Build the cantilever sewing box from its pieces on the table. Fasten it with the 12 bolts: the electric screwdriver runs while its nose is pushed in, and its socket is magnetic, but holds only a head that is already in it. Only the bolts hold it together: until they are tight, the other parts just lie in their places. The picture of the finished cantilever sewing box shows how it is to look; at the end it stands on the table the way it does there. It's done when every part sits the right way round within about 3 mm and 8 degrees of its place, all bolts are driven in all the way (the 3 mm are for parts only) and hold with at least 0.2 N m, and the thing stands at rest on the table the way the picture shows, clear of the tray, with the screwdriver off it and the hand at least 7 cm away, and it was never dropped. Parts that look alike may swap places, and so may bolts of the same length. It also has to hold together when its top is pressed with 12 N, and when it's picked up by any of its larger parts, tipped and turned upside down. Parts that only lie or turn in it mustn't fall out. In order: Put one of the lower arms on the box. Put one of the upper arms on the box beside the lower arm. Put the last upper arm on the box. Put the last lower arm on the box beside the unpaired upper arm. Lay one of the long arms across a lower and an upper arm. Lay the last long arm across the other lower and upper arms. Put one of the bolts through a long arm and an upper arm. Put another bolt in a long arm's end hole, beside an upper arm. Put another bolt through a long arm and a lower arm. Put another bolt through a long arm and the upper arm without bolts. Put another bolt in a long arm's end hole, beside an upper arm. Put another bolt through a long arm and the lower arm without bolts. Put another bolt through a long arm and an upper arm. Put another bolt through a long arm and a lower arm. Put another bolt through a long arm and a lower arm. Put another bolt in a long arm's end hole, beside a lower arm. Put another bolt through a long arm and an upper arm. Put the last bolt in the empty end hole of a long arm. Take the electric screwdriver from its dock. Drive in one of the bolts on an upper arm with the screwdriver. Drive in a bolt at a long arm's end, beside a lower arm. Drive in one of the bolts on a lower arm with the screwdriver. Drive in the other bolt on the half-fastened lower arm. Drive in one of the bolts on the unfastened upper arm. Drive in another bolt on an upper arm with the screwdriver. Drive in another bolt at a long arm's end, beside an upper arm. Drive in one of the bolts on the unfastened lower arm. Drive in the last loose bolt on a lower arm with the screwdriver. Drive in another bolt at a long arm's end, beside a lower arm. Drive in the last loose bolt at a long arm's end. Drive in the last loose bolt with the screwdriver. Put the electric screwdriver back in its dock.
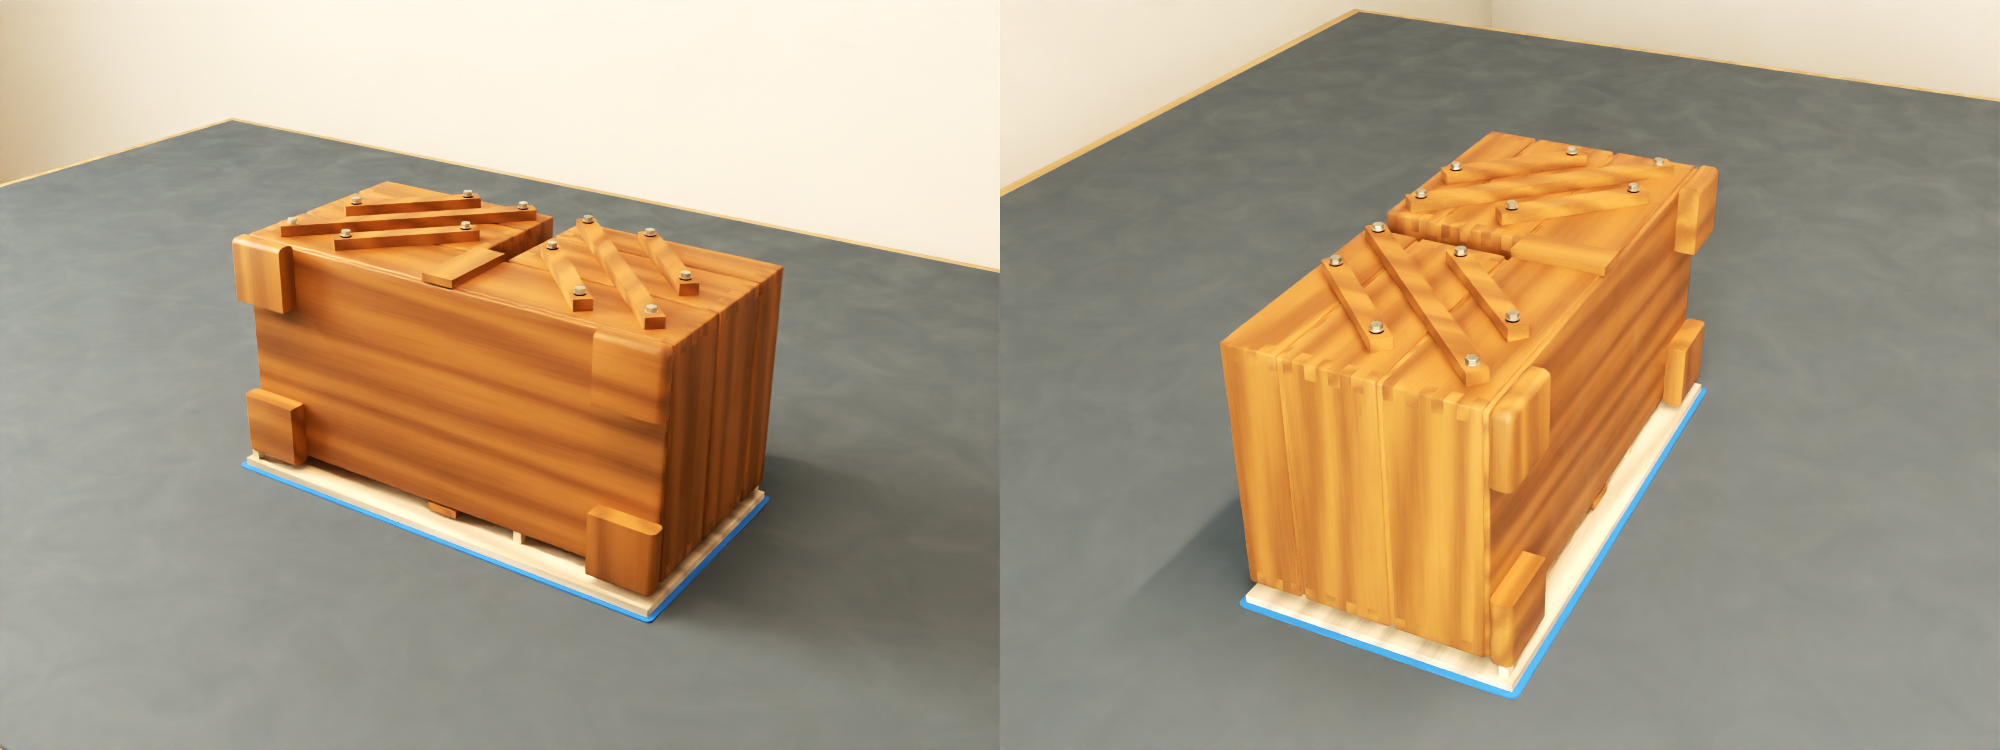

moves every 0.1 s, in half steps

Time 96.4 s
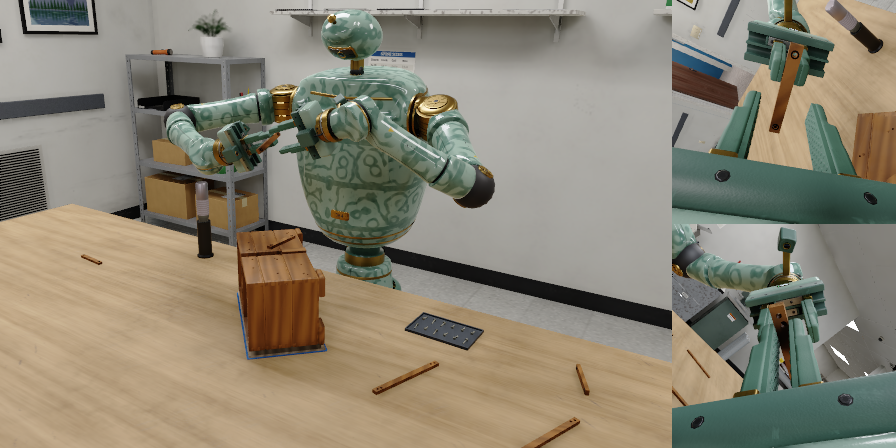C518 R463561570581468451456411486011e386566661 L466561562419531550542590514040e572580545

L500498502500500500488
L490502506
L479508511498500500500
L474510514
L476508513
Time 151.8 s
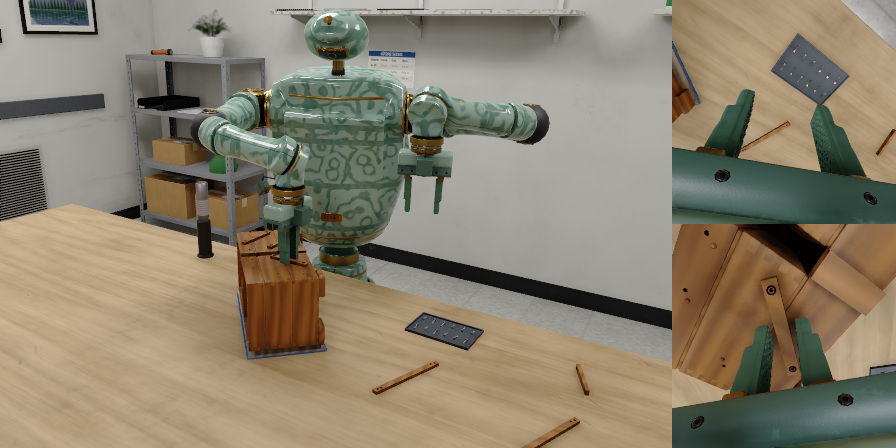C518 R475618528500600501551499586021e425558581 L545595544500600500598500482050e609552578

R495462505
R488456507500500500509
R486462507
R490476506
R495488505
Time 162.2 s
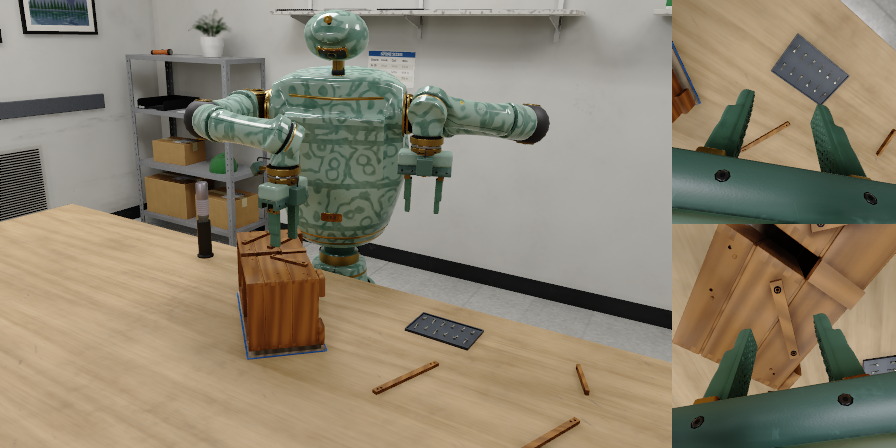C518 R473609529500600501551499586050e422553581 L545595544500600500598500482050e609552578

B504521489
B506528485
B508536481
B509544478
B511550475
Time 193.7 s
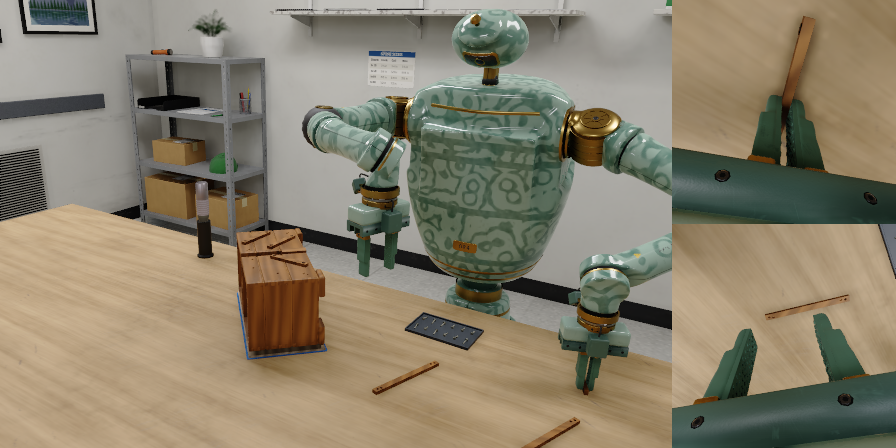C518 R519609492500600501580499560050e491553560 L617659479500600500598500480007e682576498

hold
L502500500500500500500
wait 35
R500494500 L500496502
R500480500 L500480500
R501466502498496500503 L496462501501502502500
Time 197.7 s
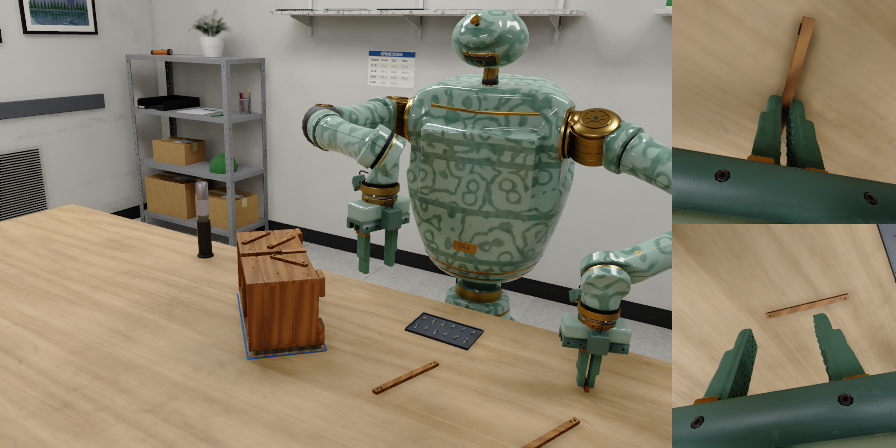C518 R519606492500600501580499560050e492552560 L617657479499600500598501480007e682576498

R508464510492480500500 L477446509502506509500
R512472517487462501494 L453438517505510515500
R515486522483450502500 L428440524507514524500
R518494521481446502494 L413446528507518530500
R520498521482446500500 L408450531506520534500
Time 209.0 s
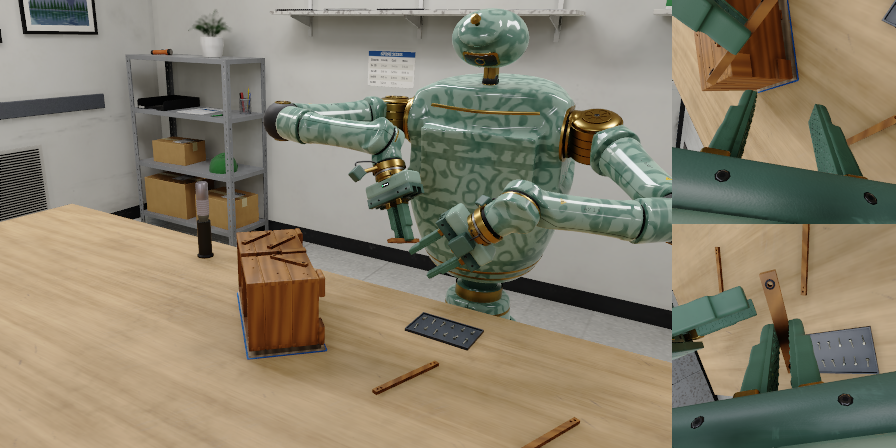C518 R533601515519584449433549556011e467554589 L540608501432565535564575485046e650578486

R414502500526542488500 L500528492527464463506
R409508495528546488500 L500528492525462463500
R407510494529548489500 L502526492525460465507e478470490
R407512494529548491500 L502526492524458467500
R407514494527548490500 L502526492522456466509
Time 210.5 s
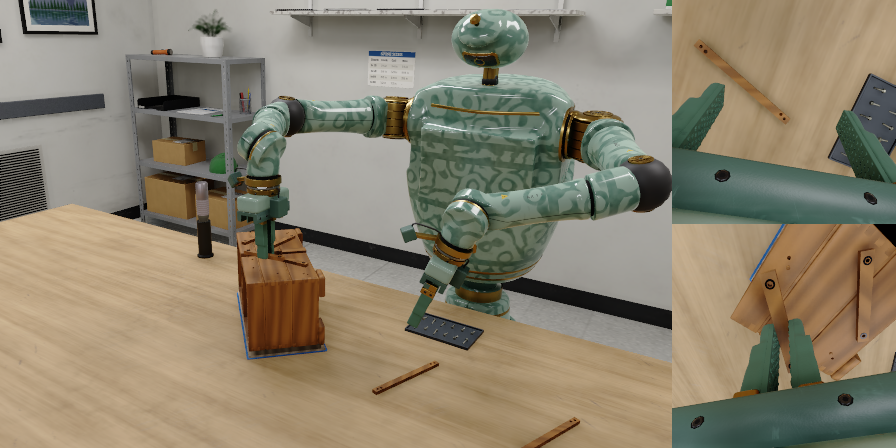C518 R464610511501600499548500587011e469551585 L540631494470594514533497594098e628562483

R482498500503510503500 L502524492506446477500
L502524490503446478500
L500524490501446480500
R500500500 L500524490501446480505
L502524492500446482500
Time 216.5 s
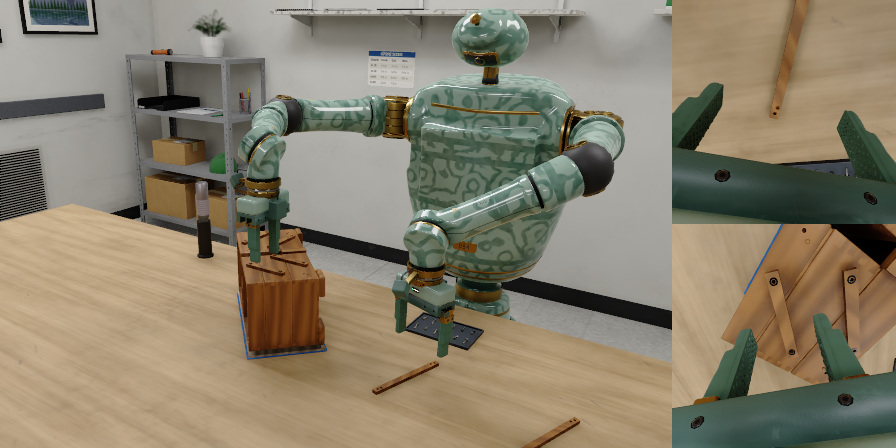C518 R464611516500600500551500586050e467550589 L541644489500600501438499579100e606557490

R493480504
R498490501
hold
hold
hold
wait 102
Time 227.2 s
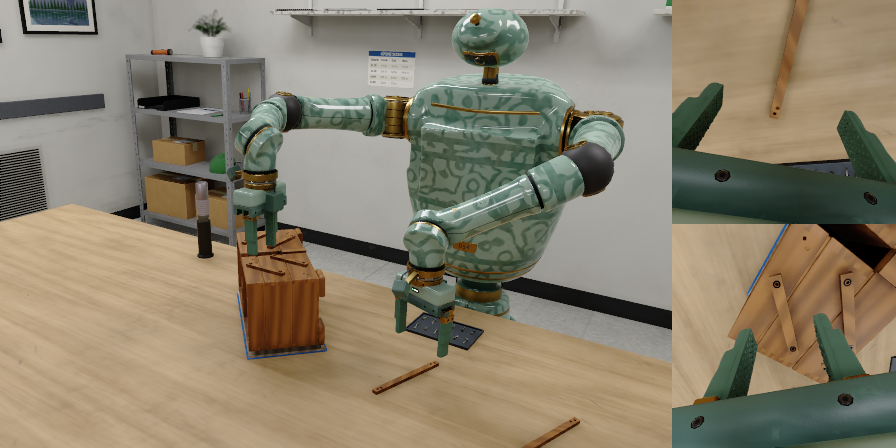C518 R463608517500600501551500586050e467549590 L541644489500600501438499579100e606557490

L503502503500500500478
L509516506
L516530510500500500460
L520540513500500500468
L520546513500502500465
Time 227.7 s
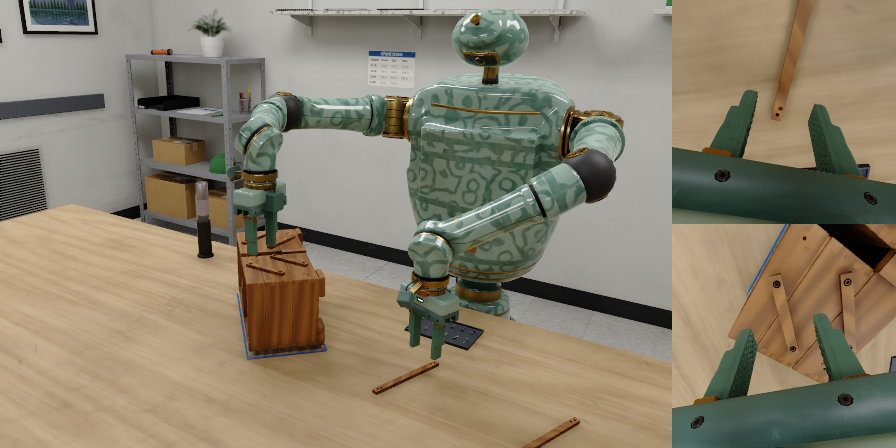C518 R463608517500600501551500586050e467549590 L545651491500600501439500579031e608560490

L516546512
L512540509
L507532506
L503522503
hold
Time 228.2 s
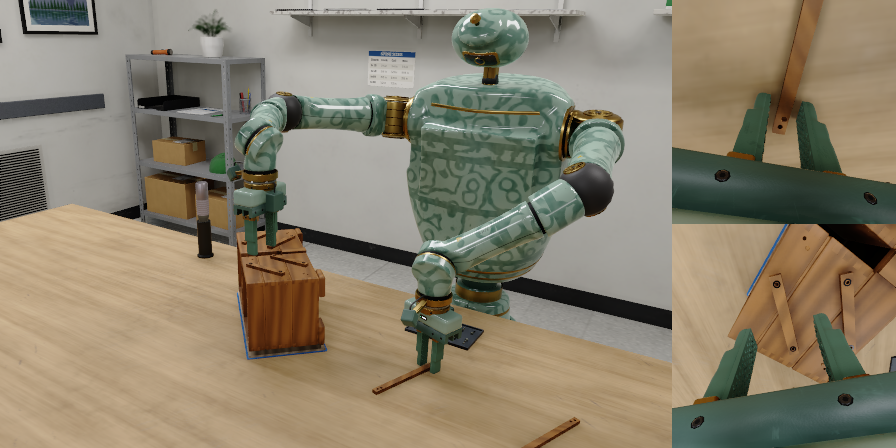C518 R463608517500600501551500586050e467549590 L547660493500600501439500579024e608567490

hold
L500498500500500500496
hold
hold
L500500502500500502479
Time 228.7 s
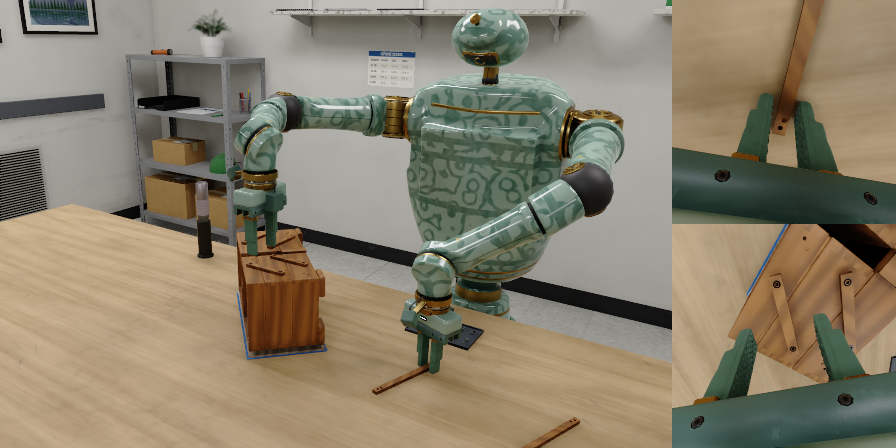C518 R463608517500600501551500586050e467549590 L547660493500600501439499579011e608567490

hold
hold
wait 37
R502496500 L500492500
R501484502 L500476502
R505470503500502498500 L497454505501502504500
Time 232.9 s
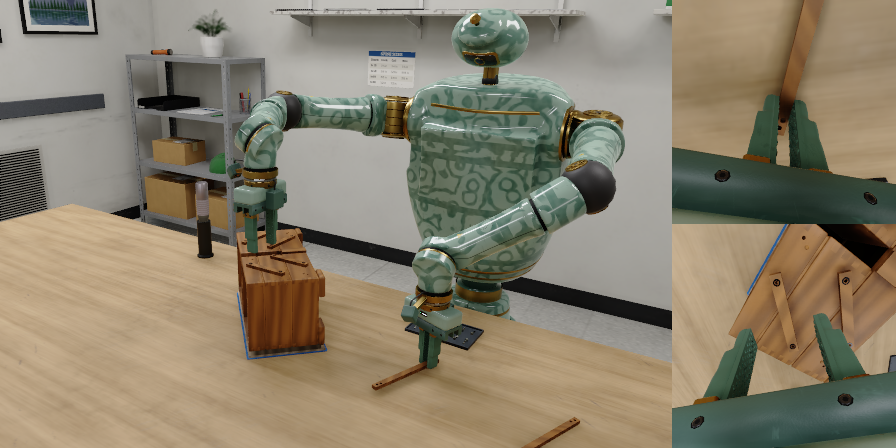C518 R463606517500600501551500586050e467548590 L546656493499600501439499579011e608565490

R514456503498504491500 L491434512506506516500
R526452504495506485503 L483424519513512532500
R541456510492510473500 L475424527518516543500
R553462513490514463494 L469424534523518551500
R558464516489516458500 L466424537524520555500e578516484
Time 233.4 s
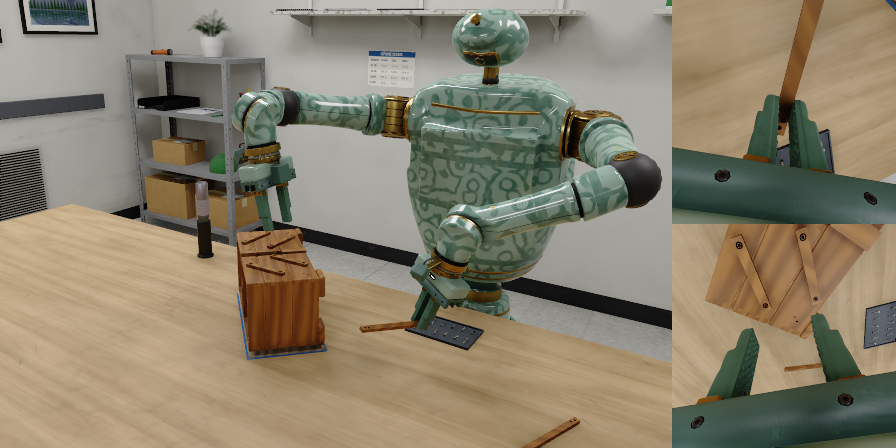C518 R472595519522597493557493582047e465546595 L540637499467593516455469584011e624560484

R560462514487516458500 L467422535521520557500
R560460514487516458500 L469420536521518557500
R558458514487516458500 L468418538521516557500
R555458511490516456500 L468418538519514558500
R553456509490514456497 L469416536517514560500
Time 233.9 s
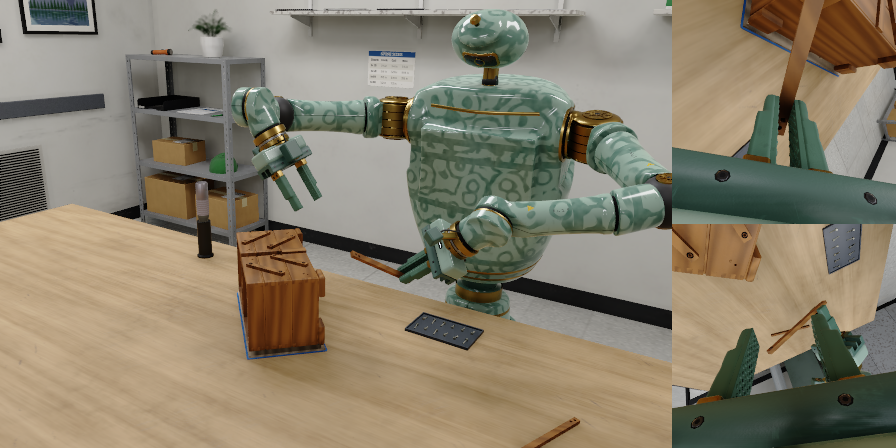C518 R487584522554581478563478574047e461553605 L532616509431561538492441580011e640570483

R555456511487514458507 L469414534516512561500
R554456513487516458500 L471414534516510561500
R554456513487516458500 L475414535514506561500
R553456511487516458500 L478414534514504561500
R553456511487514458500 L478414532514504563500
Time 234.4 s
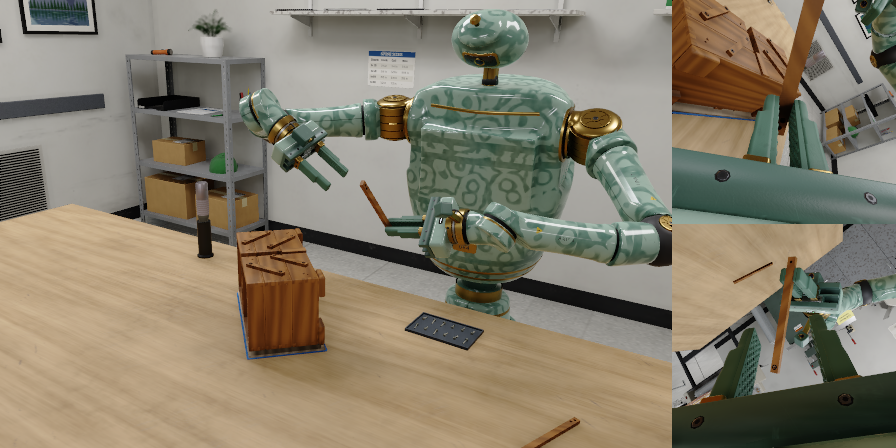C518 R501572525575554461562462569044e459561616 L525593517413512549532438572011e645590490

R549458510489514460497e499520539 L480418530512504562500
R541464508491512467507 L481424528513502559500
R531472507492510473500 L486434525511500550500
R521480505494506482500 L491450519510500535500
R512488503497504489500 L495470511507500522500
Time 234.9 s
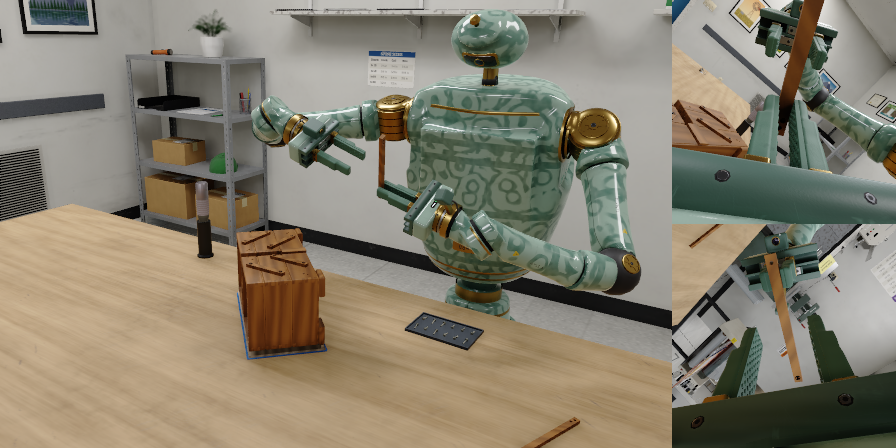C518 R509565526581532452558453566041e459565624 L521576523418472550557451566011e636612506

R506494501 L499486506
hold
hold
R502500500 L500500500
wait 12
R507502498500500500494
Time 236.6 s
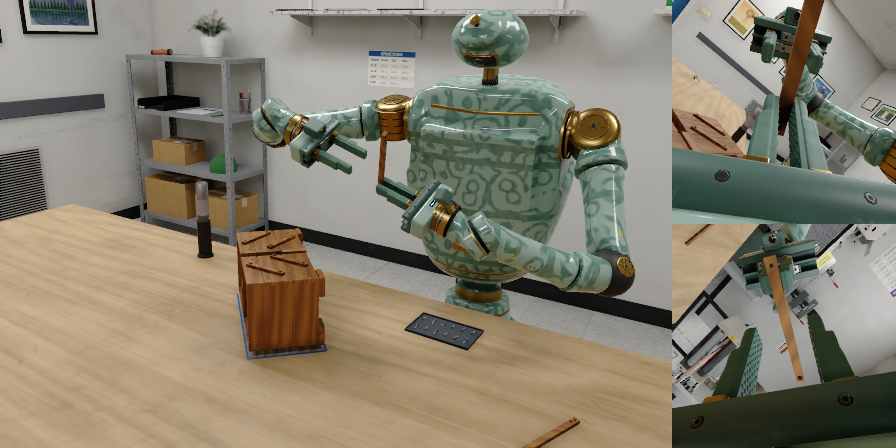C518 R510565526582531451558452566041e459565624 L521575524418469549558452566011e634614508

R521508489
R536514478500498500492
R544516471
R543516473
R535512482
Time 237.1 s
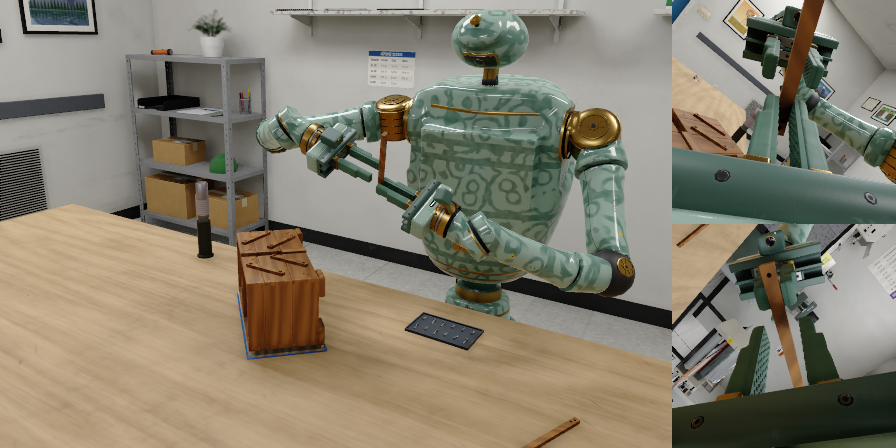C518 R520569520582531452557452567027e460567617 L521575524418469549558452566011e634614508

R523508489
R512502495502500500500
R504500499502500500503
R500498500500500500500
R500498502498500500490
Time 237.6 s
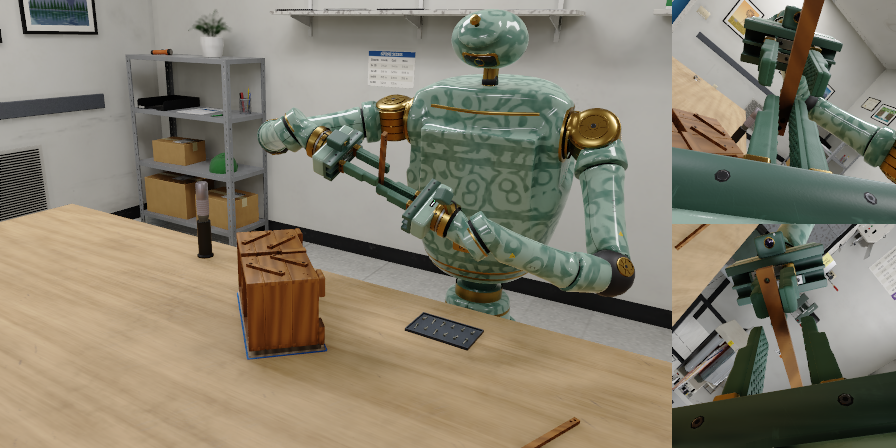C518 R522569519582531452557452566030e460568615 L521575524418469549558452566011e634614508

hold
hold
hold
R502500500500500500480
hold
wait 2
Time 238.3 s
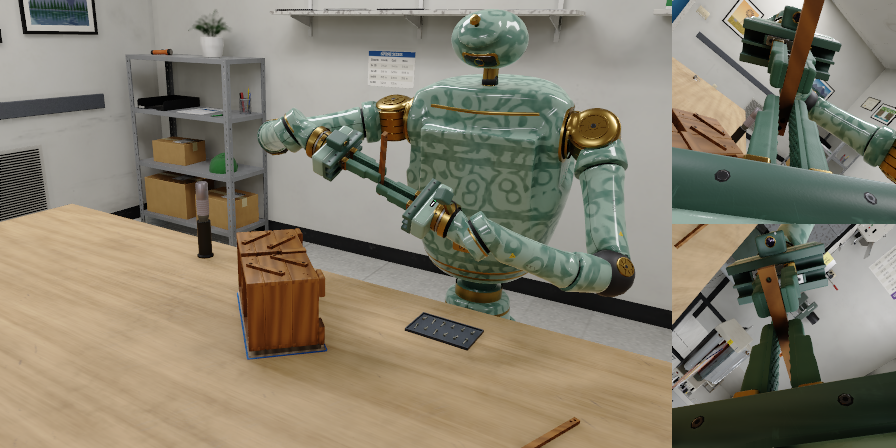C518 R522569519582531452557452566010e460568615 L521575524419469549558452566011e634614508

R501498502
hold
hold
hold
L500500500500500500500
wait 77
L500500500500500500514
L500500500500500500506
hold
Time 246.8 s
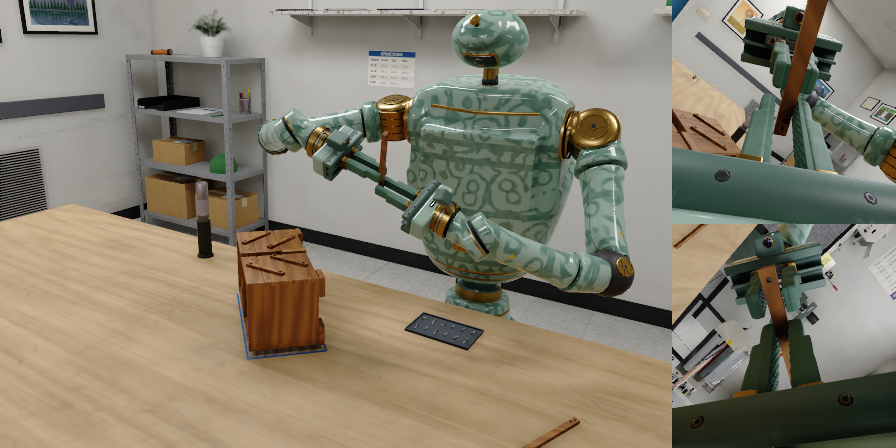C518 R522569519582531452557452567010e460568615 L521575524419469549558452566017e634614508

hold
L502498500500500500513
hold
L502498500500500500504
R493496504 L509502496e512494495
R480492514 L526508486500500500508
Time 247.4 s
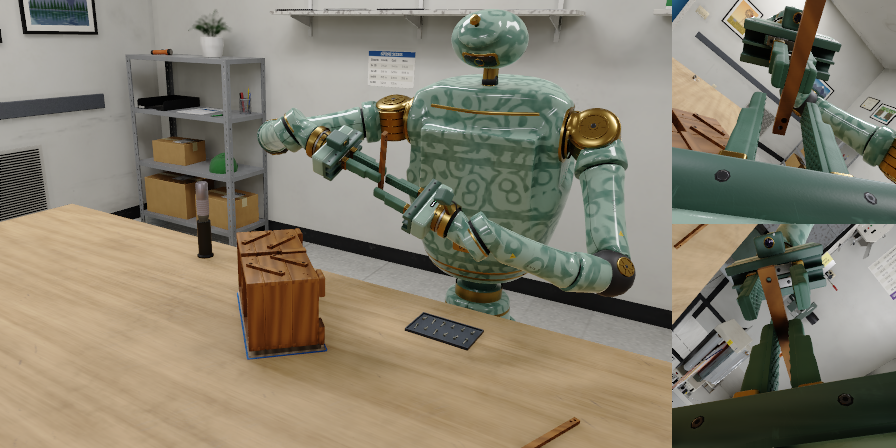C518 R521569519582531452557452567010e460568616 L522575523419469549558452566032e635613508

R463500526509504504500 L542524469497500489500e547492491
R447514539522510510500 L554544455492498471509
R439532547535516517500 L557560444490498456500
R438546551544520521500 L558570440488498446510
R438554553548522522500 L558574438487498441500
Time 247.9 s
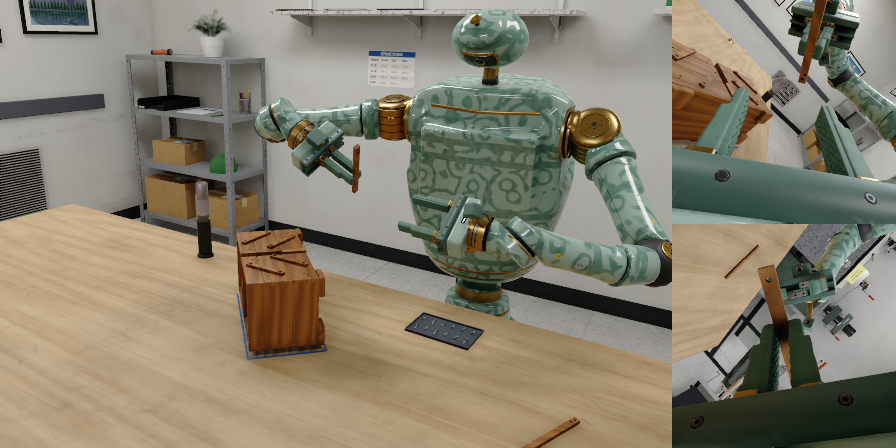C518 R507575529573550453569445548010e459561627 L535588511413497549542442570059e653602499

R440556553550522522500 L558578438486498439510
R440554553548524522500 L561578436486496439500
R438554553546526523500 L563576435486496439508
R438554553545530525500 L566574431484494439500
R436554552543532527500 L568574432483492440507e509436480
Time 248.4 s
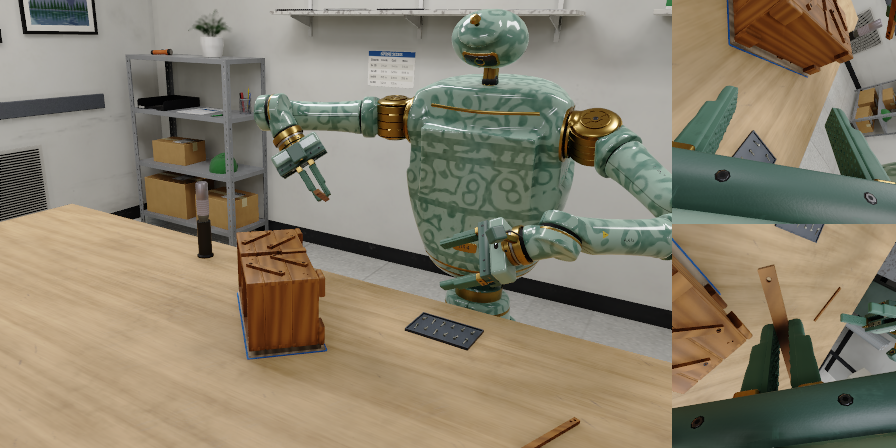C518 R491589543550579466586449506010e459557634 L552608494424549543505438579077e663582491

R446544545535526525500 L557562442485490449500
R463530532524518518500e501504504 L539542458488492464500
R474520523517514514500e501534496 L525530473490494475500
R475520519514512512500e501552494 L522526477491496479500
R475520519512514511500e503548495 L524526477493496480500
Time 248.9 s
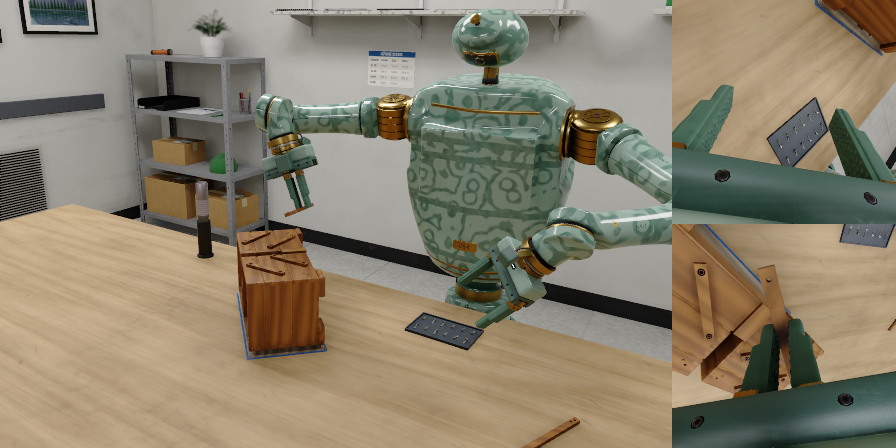C518 R481598552531592477591464481010e460562636 L562620483441575532480449584084e663574488

R472520522515516514500e503540497 L527530472492494475505
R460532538522524520500e506542499 L543546457486488464500
R447544549529530525500e507540504 L560562440481484452506
R445544549528530527500e505528503 L567564434478482447500
R453536540525526525500e504516501 L567560434478482447504
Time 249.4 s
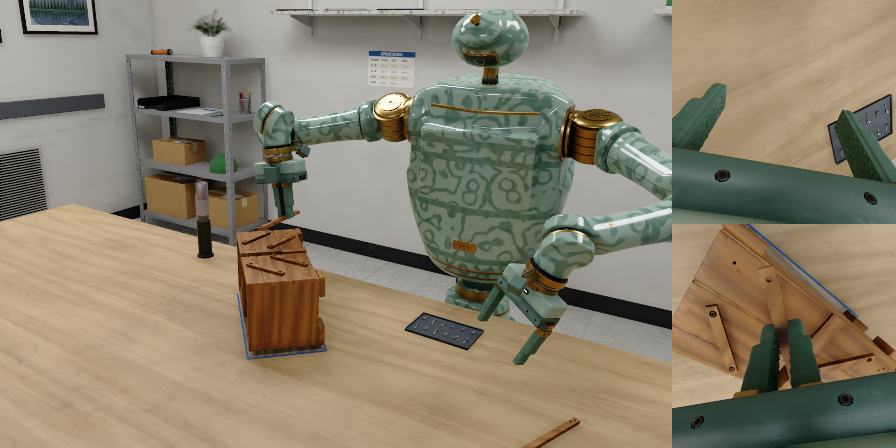C518 R469607562511599491589487455010e461571637 L575633470469594515457472585095e659571486

R468524529517518516500 L558552440479484452500
R481514520510512511500 L547540450483488461500
L533528467488492472500
L521518480492494482500
R500498500502500500500 L510508492
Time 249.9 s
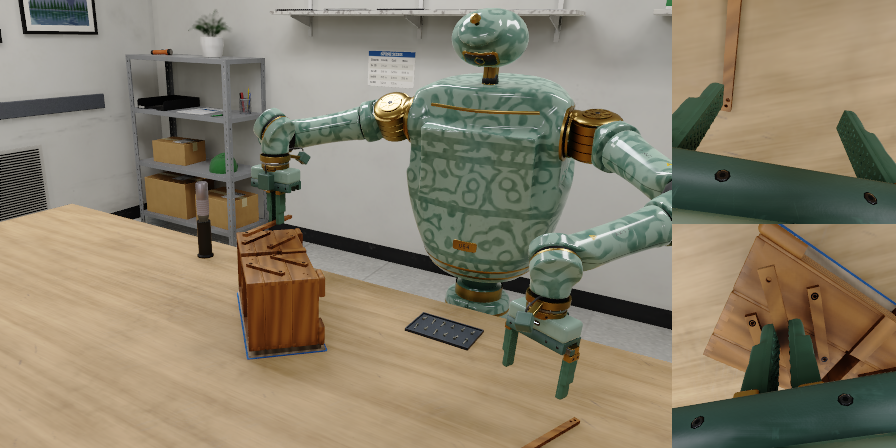C518 R464610566501600499584498446010e462572637 L586643458499600501443499582099e651570485

L504502499499500498504
hold
L500500500500500500497
hold
hold
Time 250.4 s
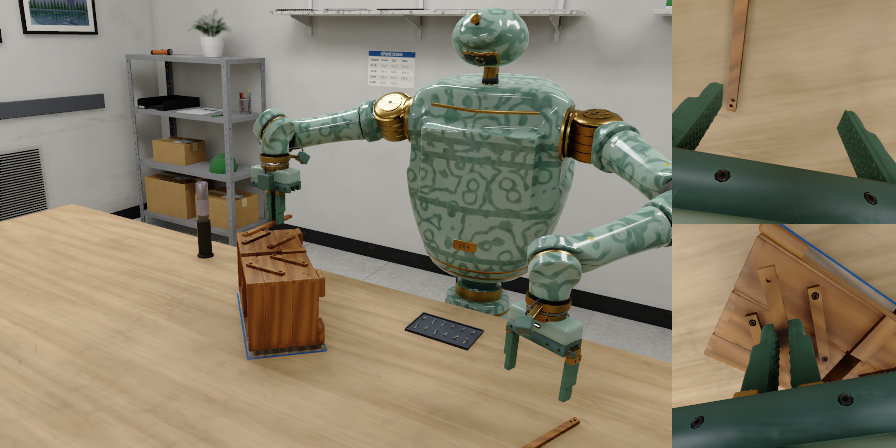C518 R464610566501600500584499446010e461572637 L586644458500600500443500582100e651570484

hold
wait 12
R502506500e502512500
R502522500
R502532500e506528501
R500532500
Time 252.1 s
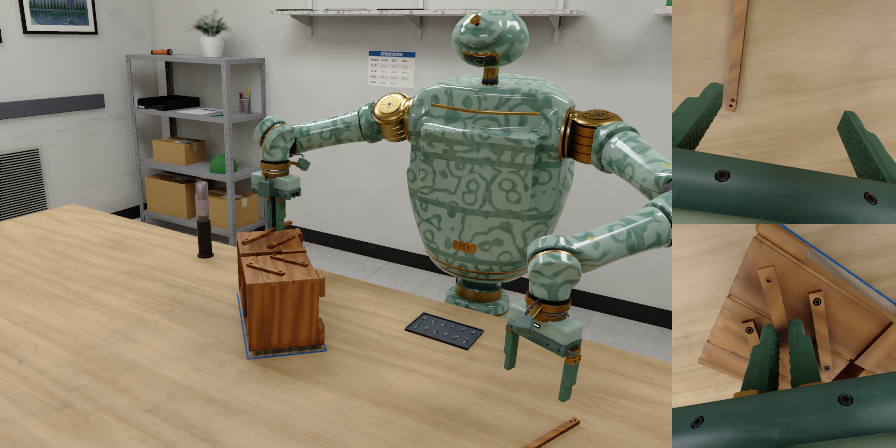C518 R464615566502600500584499446010e462575637 L586644458500600500443500582100e651570484

R500528500
R500518502e506516501
R501512502
R502508500
R502506500
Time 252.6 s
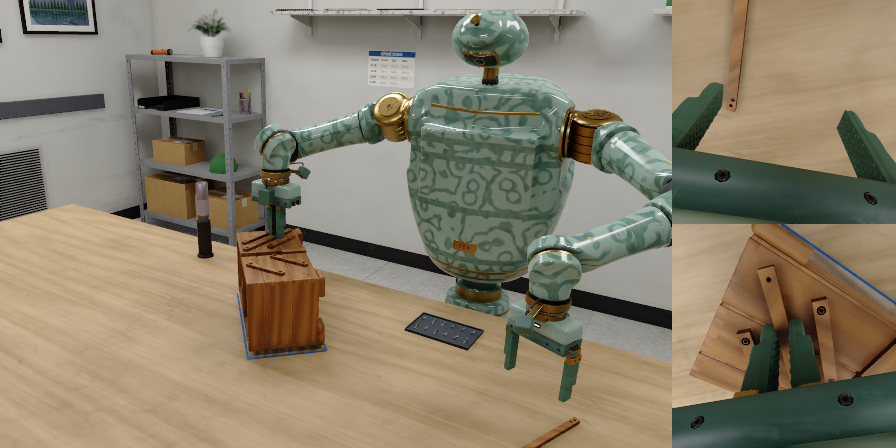C518 R464619566501600500584499446010e463579637 L586644458500600500443500582100e651570484

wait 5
R502500500
hold
R502498500
R502498500500500500514
R502498500500500500504
hold
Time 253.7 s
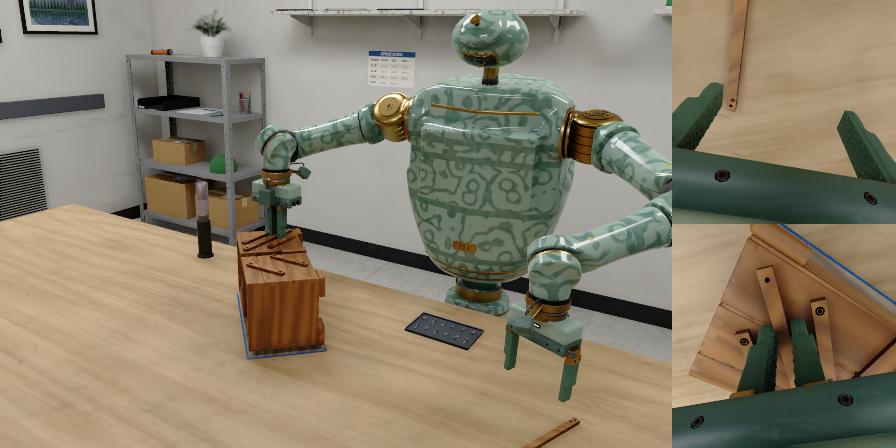C518 R464619566501600500584499446014e463579637 L586644458500600500443500582100e651570484

hold
R500500500500500500504
hold
R500498502
hold
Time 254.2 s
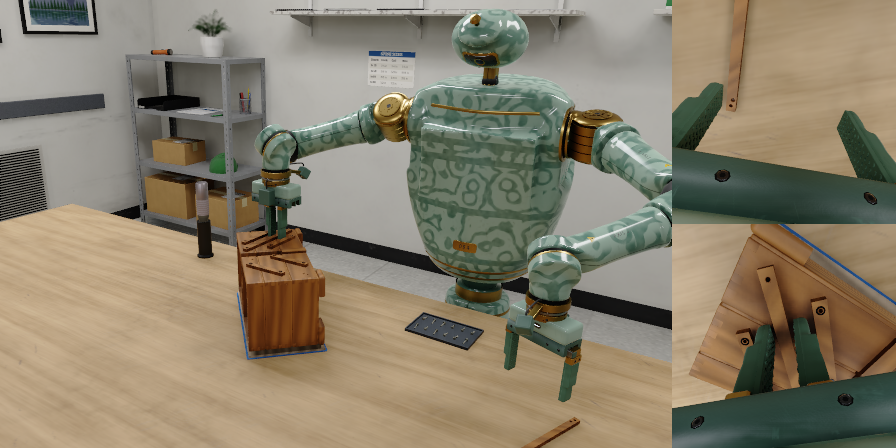C518 R464619566501600500584499446018e463579637 L586644458500600500443500582100e651570484

R502496500500500500505
R502482500
R502462500500500500519
R501444502
R503434503500500500508
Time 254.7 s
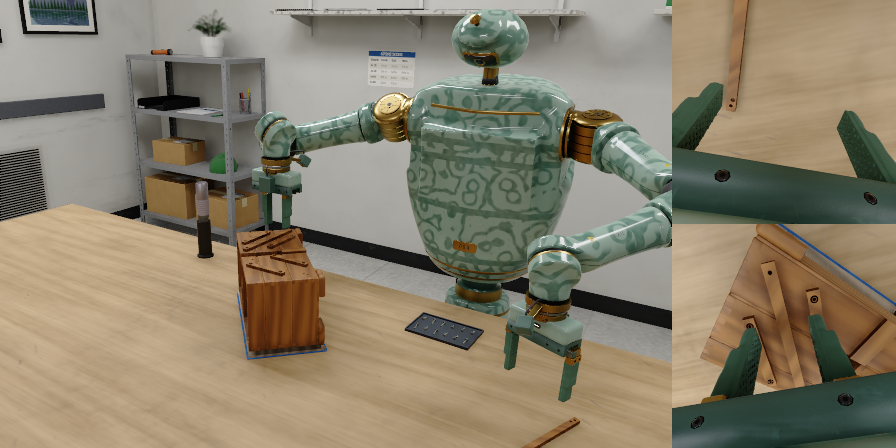C518 R464610566501600500584499446050e462576636 L586644458500600500443500582100e651570484

R503442503
R503458503
R501478502
hold
hold
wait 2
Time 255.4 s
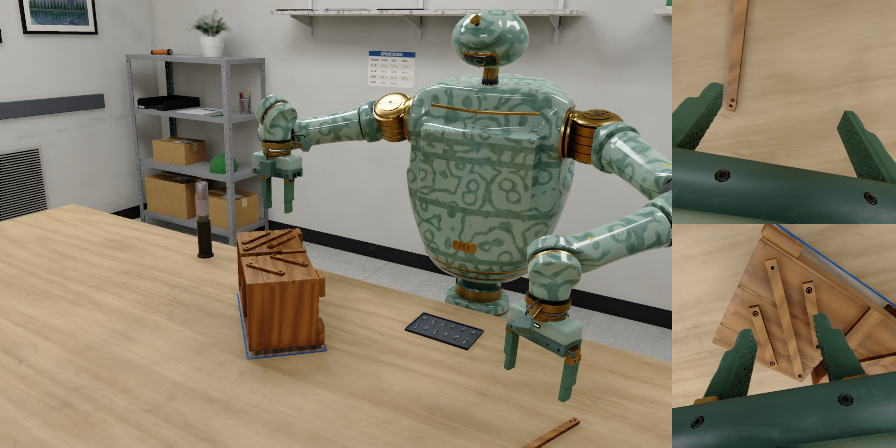C518 R465603566501600500584499446050e461571635 L586644458500600500443500582100e651570484

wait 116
L501498502500500500487
L507506498
L516516492500500500466
L528526484
L538532480500500500474
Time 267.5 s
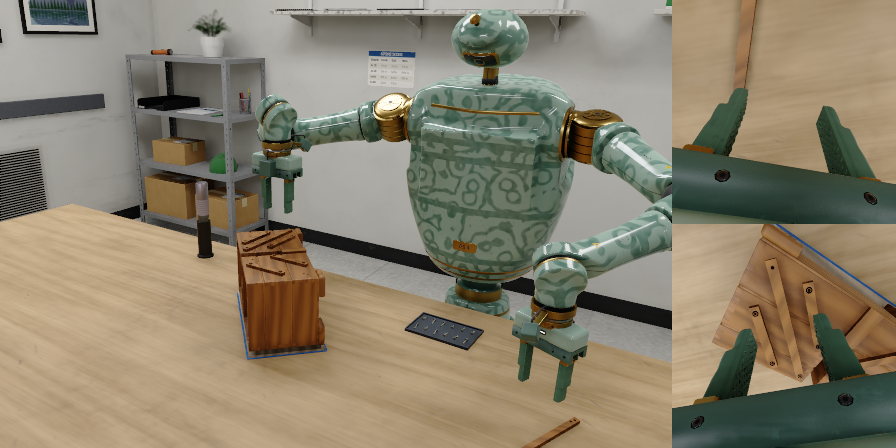C518 R465603566501600500584499446050e461571635 L589647456500600501443500582061e652571485

L542534477
L544538478500500500489
L538536480
L526534486
L512528493
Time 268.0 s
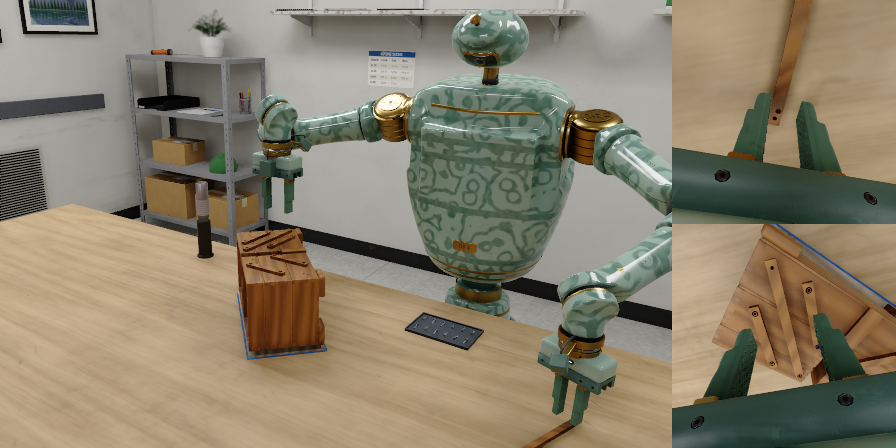C518 R465603566501600500584499446050e461571635 L599657451500600501443499582024e656576487

L504522499
L500512500
L500504500
hold
L501498502500500500496
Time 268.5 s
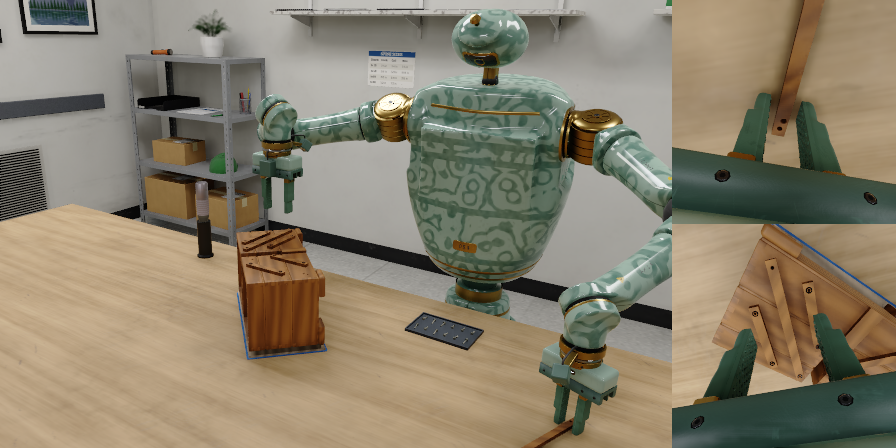C518 R465603566501600500584499446050e461571635 L600660450500600501443500582024e655577487

hold
L500498500
L500500500500500500480
hold
hold
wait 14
